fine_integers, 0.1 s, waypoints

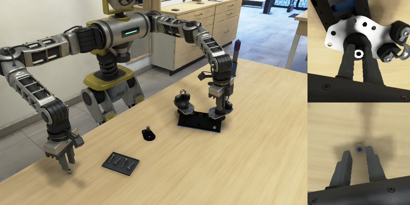R 318 -532 46, 0 0 -100, 33 -94 0, 24. L 582 50 105, 2 21 -98, 10 97 21, 14. Base. Camera 919 -796 638, -55 66 -51, 77 64 0
31802,-53169,4579,-30924,-5330,-70,2394,58206,4986,10504,1615,31083,3250,1408,0,0,0

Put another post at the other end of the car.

31822,-53187,4595,-30922,-5337,-71,2394,58122,4803,10326,1625,31104,3242,1,49,1,0
